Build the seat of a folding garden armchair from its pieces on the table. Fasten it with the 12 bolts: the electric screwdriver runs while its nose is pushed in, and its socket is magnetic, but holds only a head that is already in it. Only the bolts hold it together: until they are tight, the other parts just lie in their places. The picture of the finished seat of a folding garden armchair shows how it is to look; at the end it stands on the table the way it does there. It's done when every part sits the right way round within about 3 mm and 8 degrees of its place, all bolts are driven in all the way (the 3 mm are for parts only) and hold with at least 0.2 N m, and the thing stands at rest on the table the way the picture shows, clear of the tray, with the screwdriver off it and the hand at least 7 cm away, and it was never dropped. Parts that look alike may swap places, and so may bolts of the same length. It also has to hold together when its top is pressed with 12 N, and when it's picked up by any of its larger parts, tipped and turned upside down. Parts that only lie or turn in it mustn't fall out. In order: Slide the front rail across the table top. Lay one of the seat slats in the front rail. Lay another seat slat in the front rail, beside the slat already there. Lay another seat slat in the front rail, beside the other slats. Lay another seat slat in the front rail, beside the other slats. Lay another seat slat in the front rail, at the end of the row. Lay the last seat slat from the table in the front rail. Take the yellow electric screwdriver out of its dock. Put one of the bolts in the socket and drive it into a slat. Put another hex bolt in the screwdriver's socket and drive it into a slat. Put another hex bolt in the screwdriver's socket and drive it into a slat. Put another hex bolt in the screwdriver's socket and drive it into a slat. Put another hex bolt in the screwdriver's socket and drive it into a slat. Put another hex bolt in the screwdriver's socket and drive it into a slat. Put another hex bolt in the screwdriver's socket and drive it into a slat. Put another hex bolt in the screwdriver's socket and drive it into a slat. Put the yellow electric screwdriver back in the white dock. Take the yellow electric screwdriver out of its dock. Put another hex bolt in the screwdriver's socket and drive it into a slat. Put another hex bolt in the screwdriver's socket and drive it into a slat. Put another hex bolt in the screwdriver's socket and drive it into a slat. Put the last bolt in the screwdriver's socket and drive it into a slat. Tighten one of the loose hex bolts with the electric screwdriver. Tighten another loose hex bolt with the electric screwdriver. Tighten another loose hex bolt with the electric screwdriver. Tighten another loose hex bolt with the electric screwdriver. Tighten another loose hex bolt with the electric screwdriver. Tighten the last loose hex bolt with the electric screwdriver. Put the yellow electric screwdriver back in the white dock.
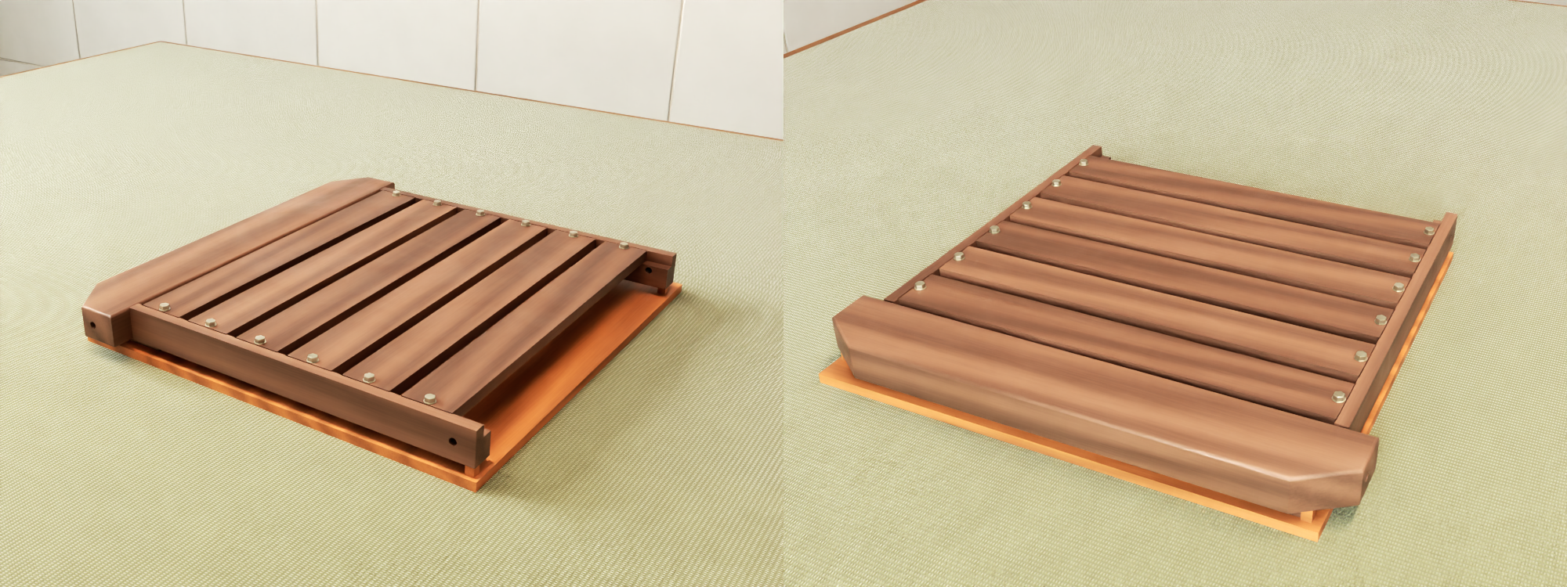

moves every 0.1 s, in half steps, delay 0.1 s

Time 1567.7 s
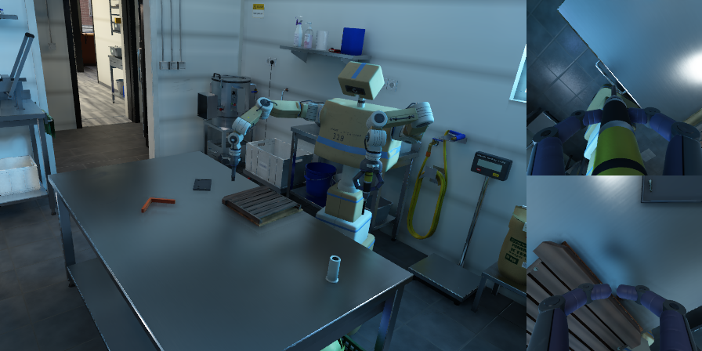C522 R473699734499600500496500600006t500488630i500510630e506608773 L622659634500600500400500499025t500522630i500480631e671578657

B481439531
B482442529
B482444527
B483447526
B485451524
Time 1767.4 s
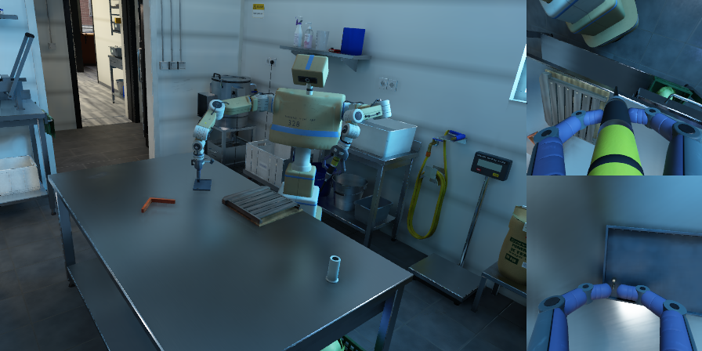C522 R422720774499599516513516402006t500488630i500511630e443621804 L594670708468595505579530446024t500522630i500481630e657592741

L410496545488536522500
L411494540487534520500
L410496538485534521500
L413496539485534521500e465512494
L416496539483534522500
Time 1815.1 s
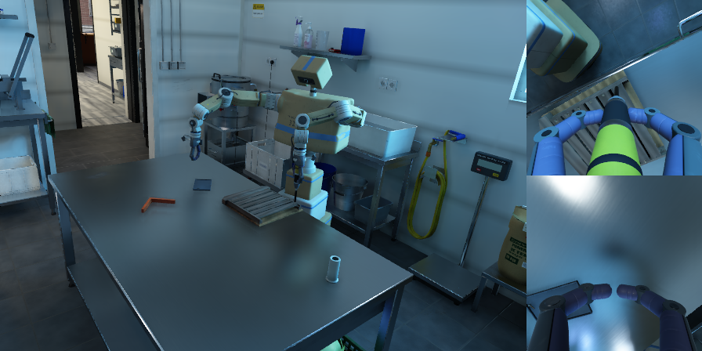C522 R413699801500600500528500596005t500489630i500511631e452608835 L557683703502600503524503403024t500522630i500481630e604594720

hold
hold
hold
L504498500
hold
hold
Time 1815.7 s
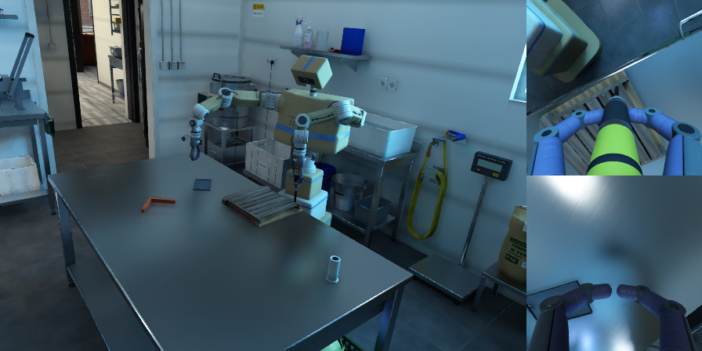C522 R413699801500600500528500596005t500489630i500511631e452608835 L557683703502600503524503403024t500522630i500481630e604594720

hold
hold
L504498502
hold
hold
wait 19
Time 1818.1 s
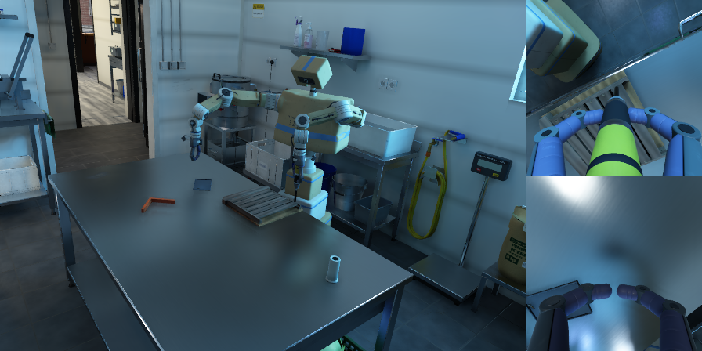C522 R413699801500600500528500596005t500489630i500511631e452608835 L557683703502600503524503403024t500522630i500481630e604594720

hold
hold
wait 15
L504500502
L504502502
L504504502
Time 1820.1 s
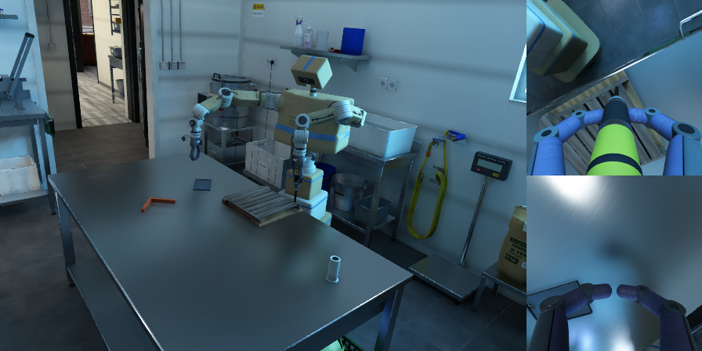C522 R413699801500600500528500596005t500489630i500511631e452608835 L557683703502600503524503403024t500522630i500481630e604594720

L503506501
L503508501
L504508502
hold
hold
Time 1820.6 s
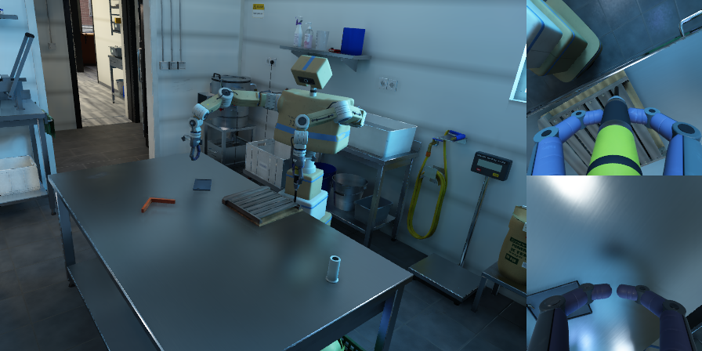C522 R413699801500600500528500596005t500489630i500511631e452608835 L556684703502600503524503403024t500522629i500481630e604595720

hold
hold
hold
hold
hold
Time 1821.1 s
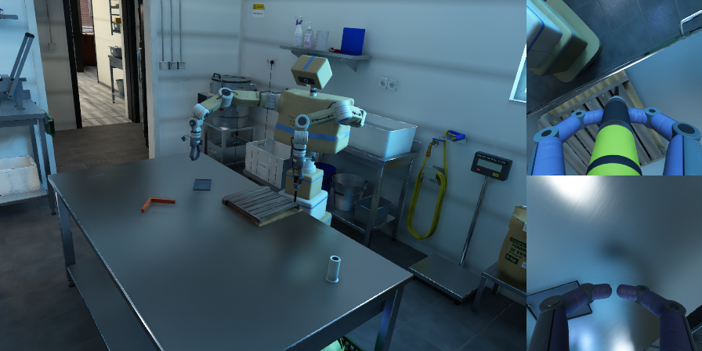C522 R413699801500600500528499596005t500489630i500511631e452608835 L556684703502600503524503403024t500522629i500481630e604595720

hold
hold
hold
hold
hold
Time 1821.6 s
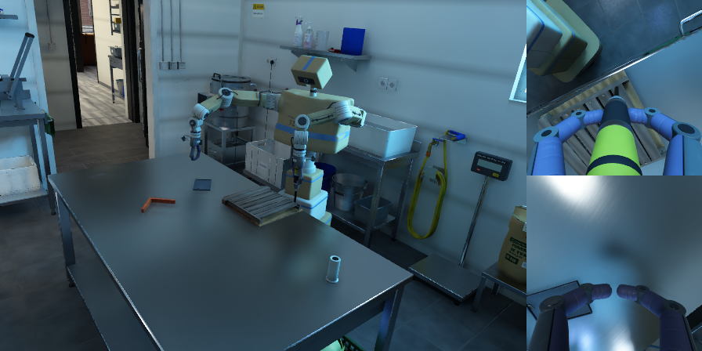C522 R413699801500600500528500596005t500489630i500511631e452608835 L556684703502600503524503403024t500522629i500481630e604595720

hold
hold
hold
hold
hold
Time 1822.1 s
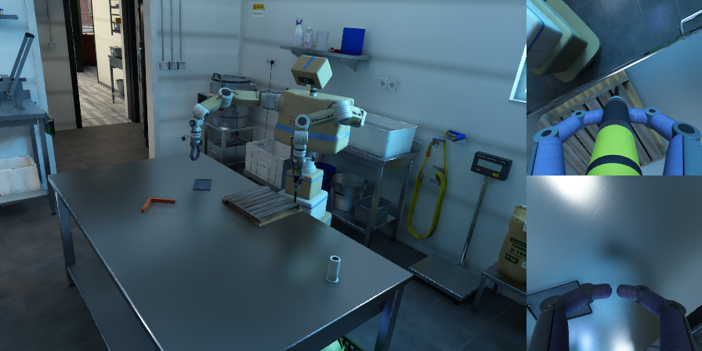C522 R413699801500600500528500596005t500489630i500511631e452608835 L556684703502600503524503403024t500522629i500481630e604595720

hold
hold
hold
hold
hold
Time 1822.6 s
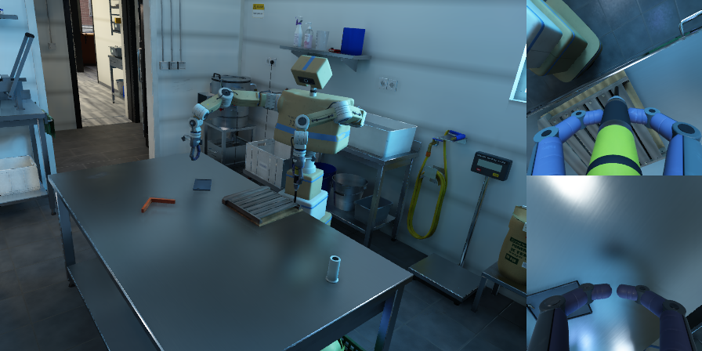C522 R413699801500600500528500596005t500489630i500511631e452608835 L556684703502600503524503403024t500522629i500481630e604595720

hold
hold
hold
hold
hold
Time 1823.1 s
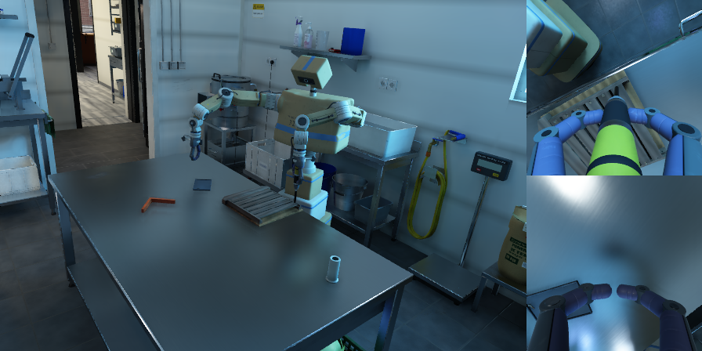C522 R413699801500600500528500596005t500489630i500511631e452608835 L556684703502600503524503403024t500522629i500481630e604595720

hold
hold
hold
hold
hold
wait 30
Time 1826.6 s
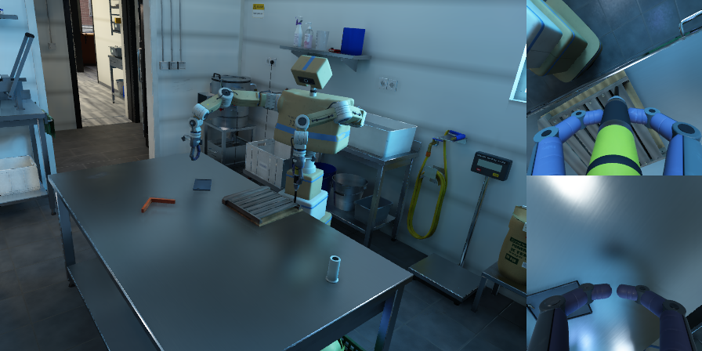C522 R413699801500600500528500596005t500489630i500511631e452608835 L556684703502600503524503403024t500522629i500481630e604595720

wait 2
L506502501500498500500
L506498501501494502500
L506496501502490503500
L506496501501490502500
L504496502
L504494502501500502500
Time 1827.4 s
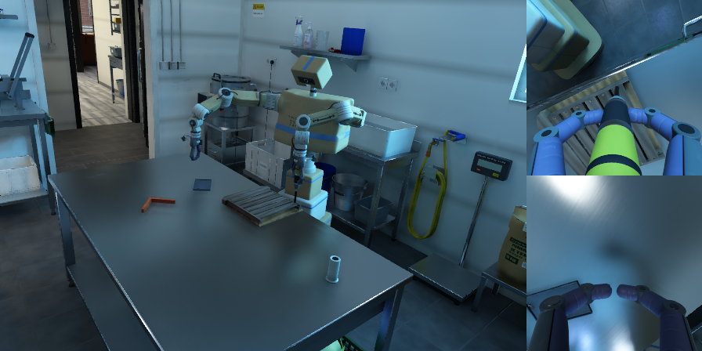C522 R413699801500600500528499596005t500489630i500511631e452608835 L557684703501600504529504404024t500522630i500481630e605595719

hold
L503492501500496500500
L503492501500494500500
L504490502500500500500
L504488502501506502500
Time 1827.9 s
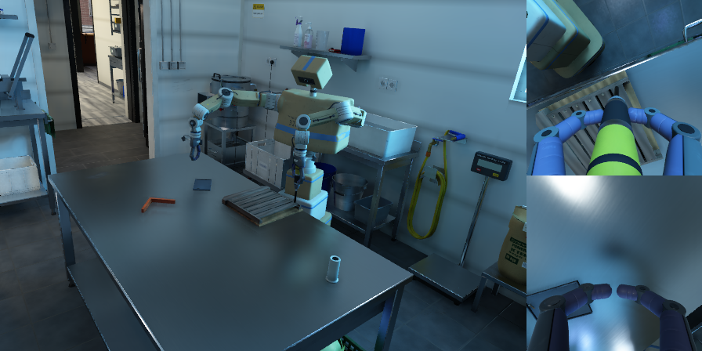C522 R413699801500600500528500596005t500489630i500511631e452608835 L557684703500600504532504405024t500522630i500481630e605595719

L501488502500504500500
L500488500500498500500
L497488499
L496488500
hold
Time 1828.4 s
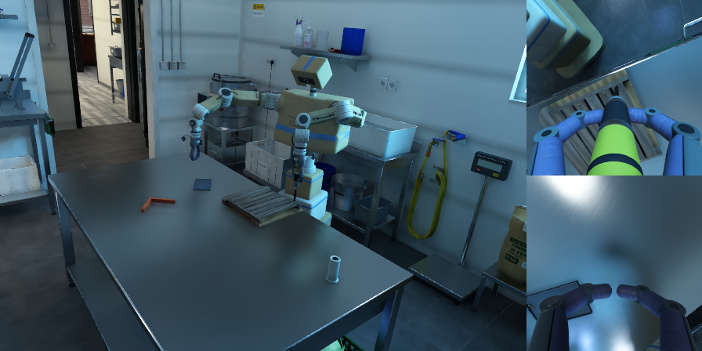C522 R413699801500600500528500596005t500489630i500511631e452608835 L556681703500600505531504405024t500522630i500481630e604594720

hold
hold
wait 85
L504494502
L504482502
L505468504
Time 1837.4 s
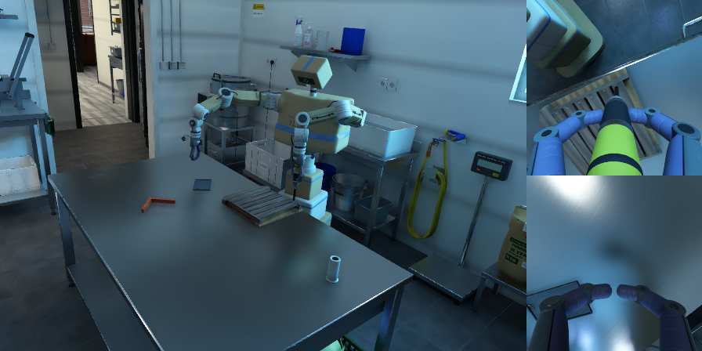C522 R413699801500600500528499596005t500489630i500511631e452608835 L555681703500600505531504405024t500522630i500481630e604593720

L505456504
L504452502
L504458500
L506468501
L506482501
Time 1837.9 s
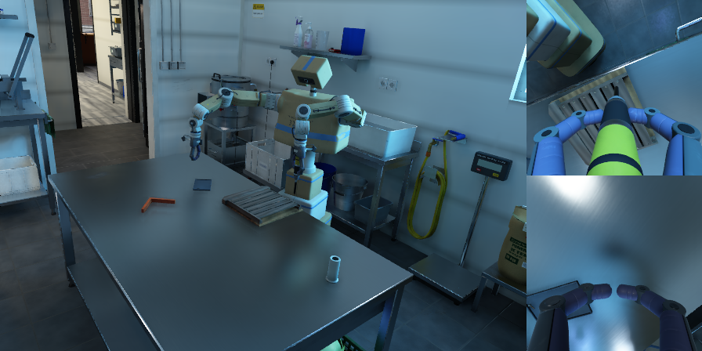C522 R413699801500600500528500596005t500489630i500511631e452608835 L555671703500600504531504405024t500522630i500481630e604588722

hold
hold
hold
L504496502
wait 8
B500500502
B499498509
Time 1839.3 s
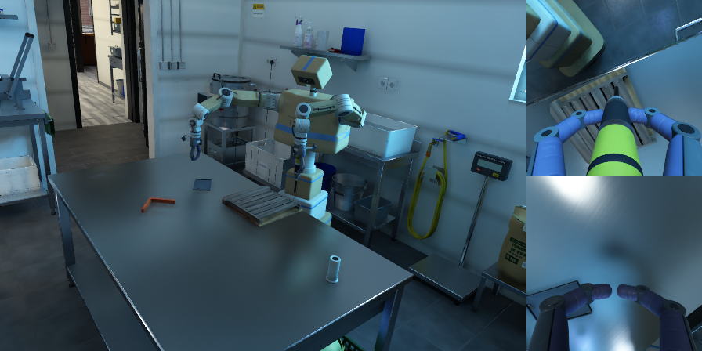C522 R413699801500600500528500596005t500489630i500511631e452608835 L556669703500600505531504405024t500522630i500481630e604587723

B497496518
B496494528
B495492537
B493490547
B492489556
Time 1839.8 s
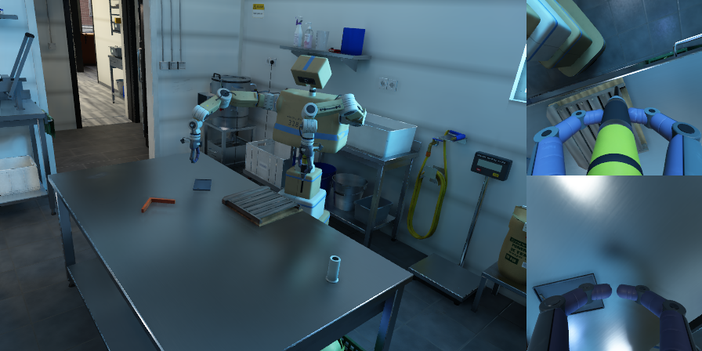C522 R414699788500600500518500598005t500489630i500511631e450608828 L566669704500600505540504408024t500522630i500481630e611587727

B492488562
B491486568
B490484575
B490483577
B489483581
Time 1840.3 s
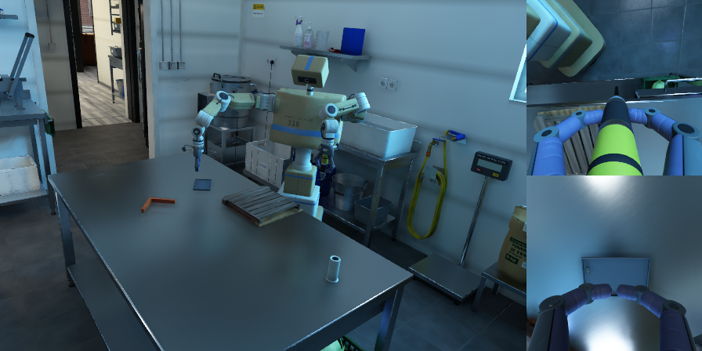C522 R424699756500600501494499600005t500489630i500511631e449608804 L591669711499600504561504421024t500522630i500481630e629587744

B488482585
B489482585
B489483582
B489483583
B490483578
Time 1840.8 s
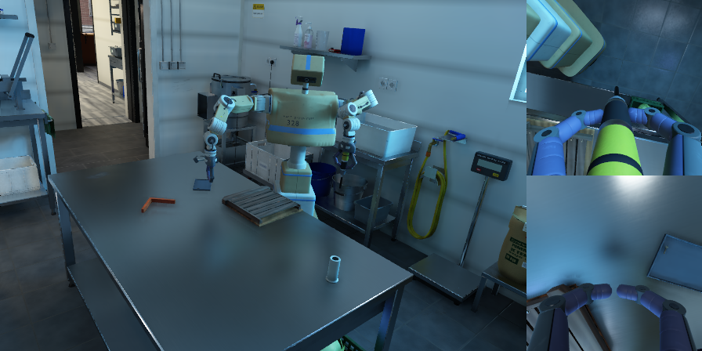C522 R447699721500600501464499593005t500489630i500511631e456608774 L620670728497600504582504442023t500522630i500481630e646587770

B490484574
B491486568
B492487562
B493488555
B493490547
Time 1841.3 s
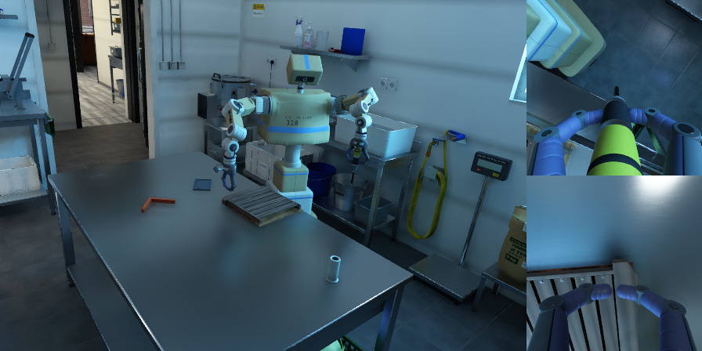C522 R471699699500600501444499583005t500489630i500511631e469608751 L637669746497600503593504463023t500522630i500481630e653587796

B494493538
B496494529
B498496518
B498498508
B492498499
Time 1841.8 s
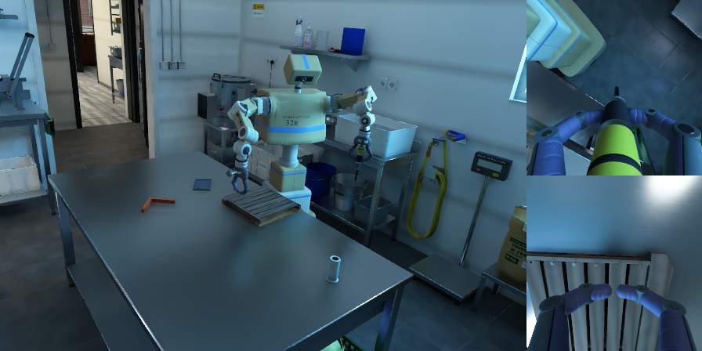C522 R486699690500600500434499575005t500489630i500511631e477608741 L645669758496600503597504475023t500522630i500481630e654587809

B480496491
B466493484
B453491479
B446490476
B442489474
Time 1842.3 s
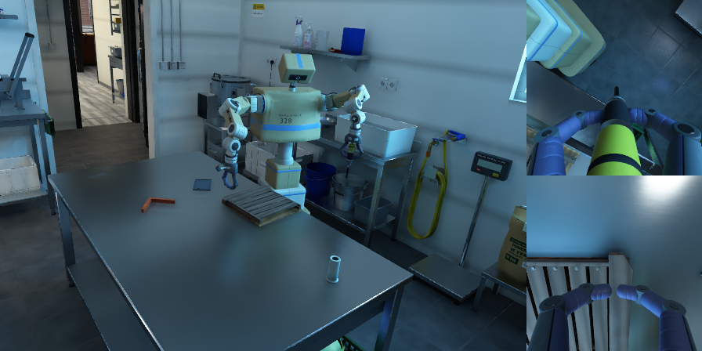C522 R472699703500600500436500577005t500489630i500511631e464608755 L634669765496600503596504471023t500522630i500481630e646586817

B444490475
B450491478
B462492483
B478495490
hold
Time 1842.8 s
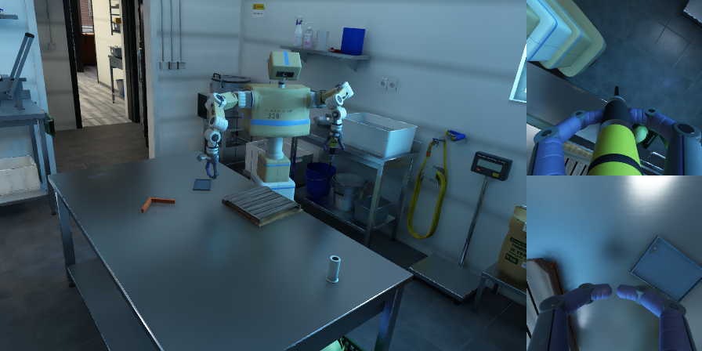C522 R444699735500600500443500582005t500489630i500511631e444608784 L610669783497600503593504463023t500522630i500481630e627587832

hold
hold
hold
hold
hold
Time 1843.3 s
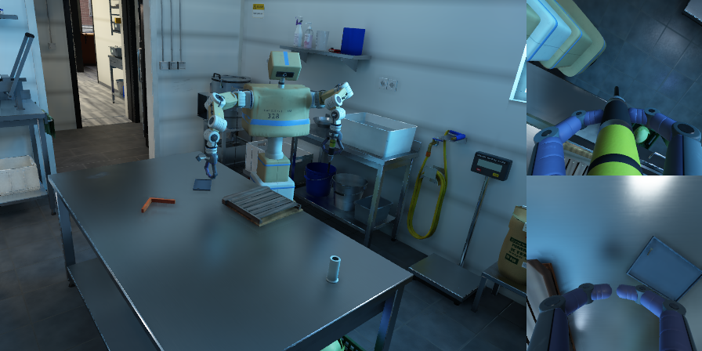C522 R444699735500600500443499582005t500489630i500511631e442608787 L610670783497600503593504463023t500522630i500481630e626587833

hold
hold
hold
hold
hold
hold
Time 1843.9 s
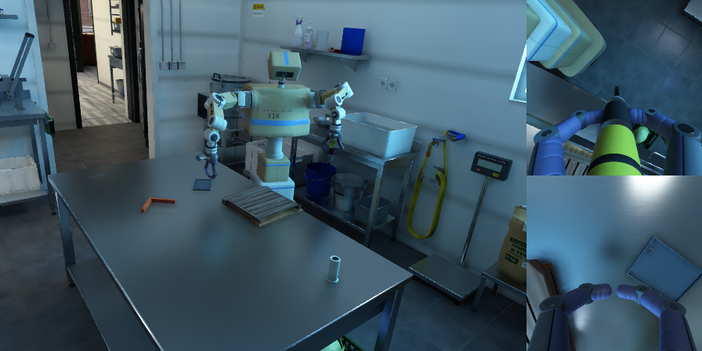C522 R444699735500600500443500582005t500489630i500511631e442608787 L610669783497600503593504463023t500522630i500481630e626587833

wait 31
R497500507498502501500 L495496503498502501500
R485510517494514499500 L477494501497506507500
R466522529491526496500e437520528 L452494500494512513500
R446534539485540495500 L425494501488520519500
R438540544481548493500 L409496499485526524500
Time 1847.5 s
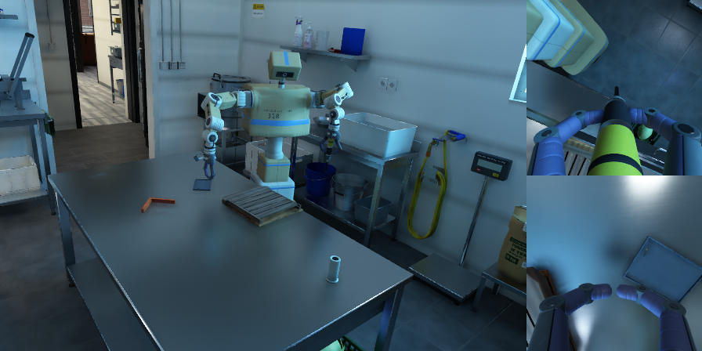C522 R440702737500600497452503587005t500489630i500511631e434610790 L605669782492600501591508459023t500522630i500481630e626587833

R446542542483544492500 L404494497484528527500
R459542533487534494500 L402494498482526528500
R477540519492520495500 L404494497481526526500
R489538512496510498500 L405496496480526525500
R497534507 L404496495478526526500
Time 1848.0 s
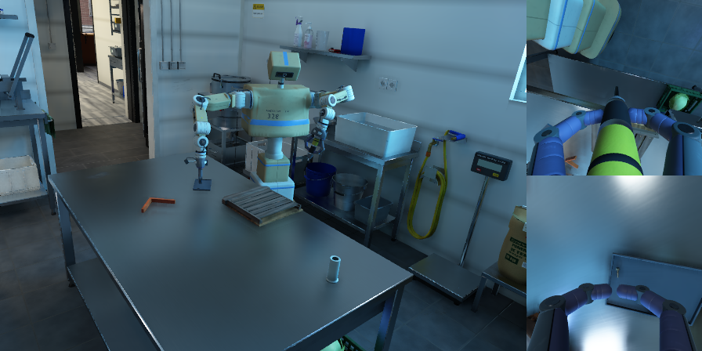C522 R428714745502599484483516597005t500489630i500511631e417617803 L579669780470595491576518437023t500522630i500482630e630591833

R499528503 L404498495476524525500e495528489
R499514503 L401498494475524523500
R500502504 L401498494475524523500
L401498494473522524500
L403498493472522523500
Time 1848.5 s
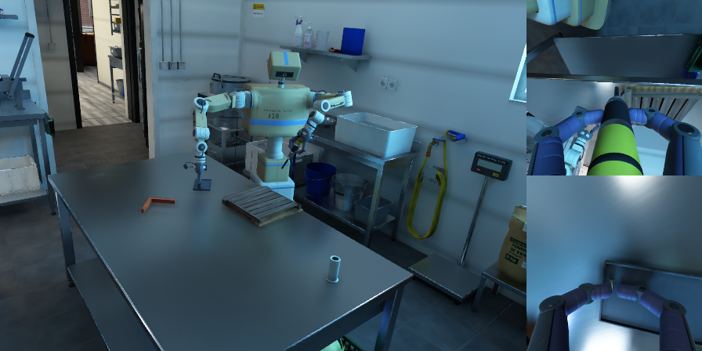C522 R427721746502599484485516597005t500489630i500511631e418619802 L552669778448584482555517418023t500522630i500482630e628599830

L404498495471520521500
L412498496471518518500
L429498500476514515500e474528488
L452498500483508511500
L479498501490504506500
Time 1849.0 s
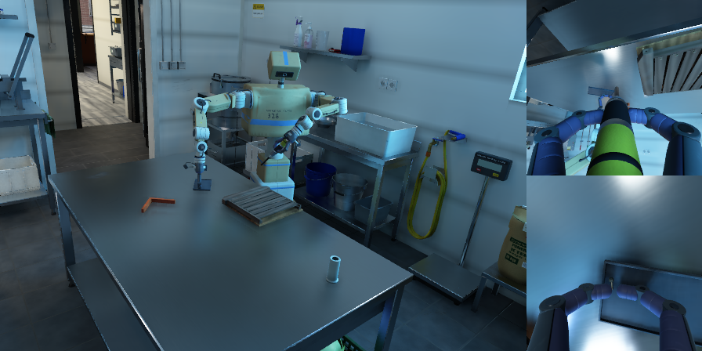C522 R427721746502599484485517597005t500489630i500511631e418619802 L530669776432570476539506408023t500522630i500482630e621608826

L495496503
hold
hold
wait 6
R501498502
R500500500
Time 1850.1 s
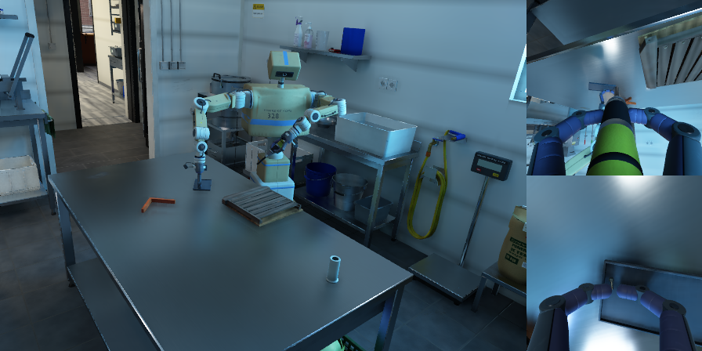C522 R427721746502599484485516597005t500489630i500511631e418619802 L526669776429566474536502407023t500522630i500482630e621610826

R501502502
R502500503
R502500503i500501500
Rt500504500i500496500
R502498503i500496501
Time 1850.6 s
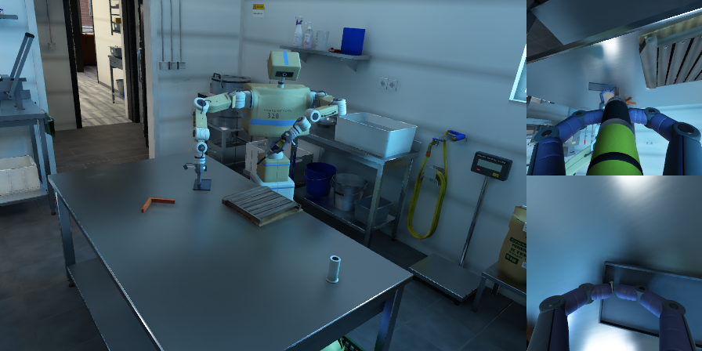C522 R427721746502599484485516597004t500489630i500510630e418620802 L526669776429566474536502407023t500522630i500482630e621610826

R502498506t500504500
R500498507i500499501
R500498507t500502499i500498499
R500498507503500501500t500503498i500496498
R500498507506500501500
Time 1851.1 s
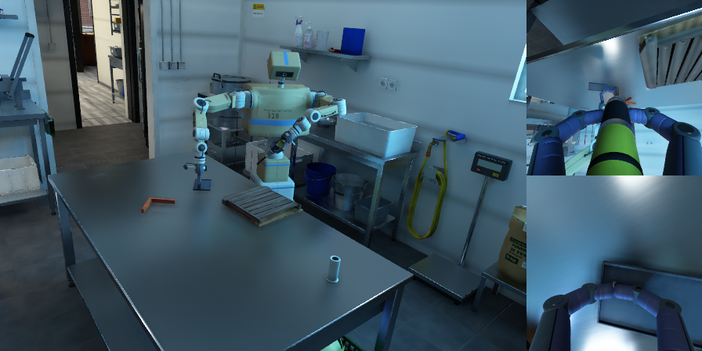C522 R427721746502599484484516597000t500492630i500506630e418620802 L526669776429566474536502407023t500522630i500482630e620610826

R501498509510500501500
R501498509513500501500
R501498509514500503500
R501498509514500503500
R501498509514500503500t500503498i500496498
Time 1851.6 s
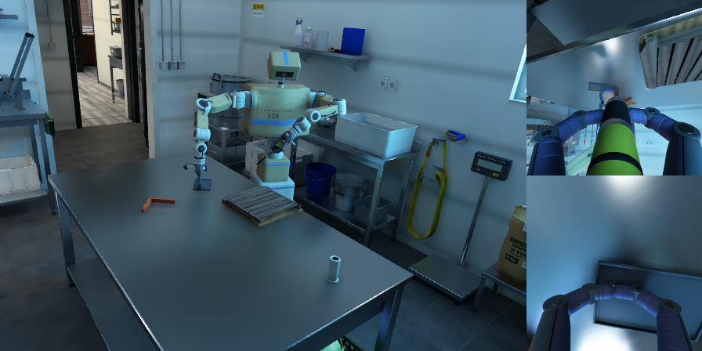C522 R427722748501600493484507598000t500492630i500506630e422620799 L526669776429566474536502407023t500522630i500482630e620610826

R501498509511500502500t500502499i500497499
Rt500501500i500499500
R499496506503500501500t500499500i500501500
Rt500497500i500503500
hold
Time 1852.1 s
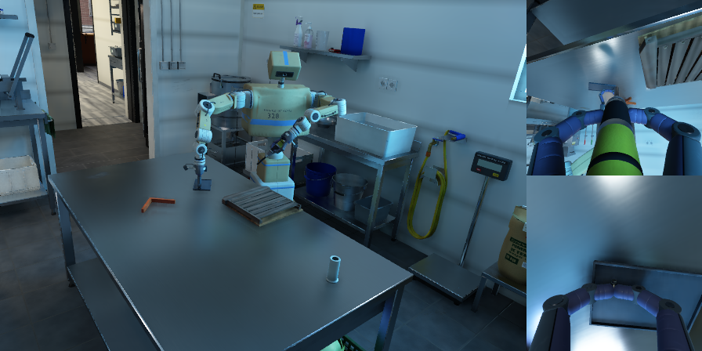C522 R427722749500600500484500599000t500492630i500506630e427621795 L526669776429566474536502407023t500522630i500482630e620610826

hold
Rt500504501i500496501
hold
R502498503
R502494503t500500499i500498498
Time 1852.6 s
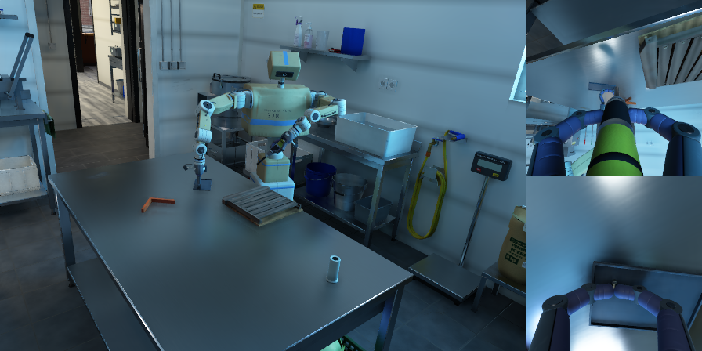C522 R427722749500600501484499599000t500493630i500507631e427621795 L526669776429566474536502407023t500522630i500482630e621610826

R502496503t500502497i500495496
hold
R502502503t500504498i500495497
L502496503
R500496504
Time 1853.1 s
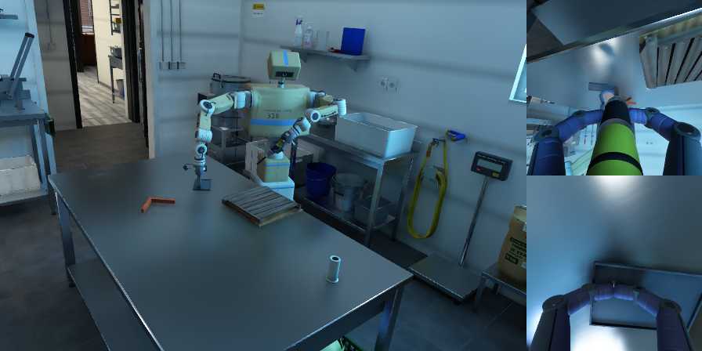C522 R427722749500600501484499599000t500492629i500506630e427621795 L526669776429566474536502407023t500522630i500482630e621610826

hold
R500498504
hold
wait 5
Re500550507
R502496503
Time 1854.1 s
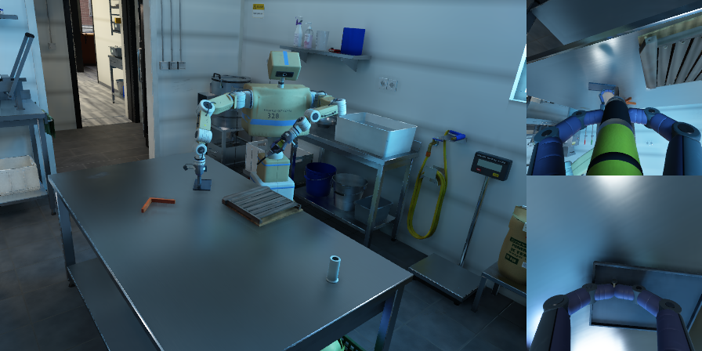C522 R427722749500600501484499599000t500493630i500506630e427621795 L526669776429566474536502407023t500522630i500482630e620610826

R498494511t500503498
R500488507
R502478503
R502472503
R500474504
